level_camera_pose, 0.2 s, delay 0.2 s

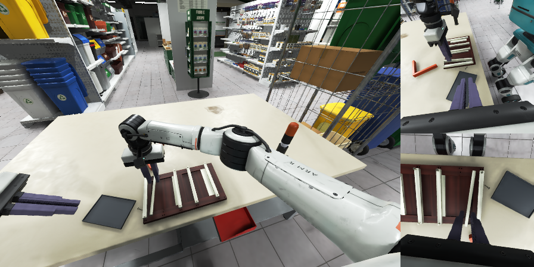R -191 485 319, 1 100 0, -99 1 -17, 20. L -368 405 174, 71 67 21, 28 0 -96, 8. Base. Head -16 38. Camera 531, 0 61 79, 100 0 0
R452621330501600500401501483020 L408601294571567521528500404008 B500500500 E500500

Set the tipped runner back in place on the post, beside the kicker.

R452623330500600500402500482020 L408601294571567521528500404009 E501500
